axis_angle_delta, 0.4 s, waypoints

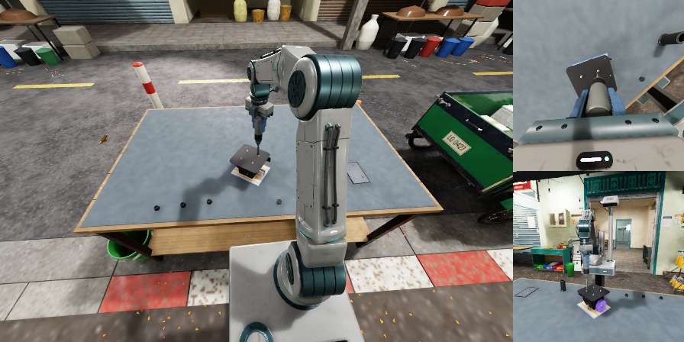R 609 71 291, -1 1 -100, -75 -67 0, 36. Base. Camera -1 142 757, 62 -6 -78, -10 -99 0

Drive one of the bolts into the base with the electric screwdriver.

position: -1.3 6.3 1.2; rotation: 0.50 -0.71 0.50 0.1; gripper: 2.6
base: 0.0 0.0 0.0
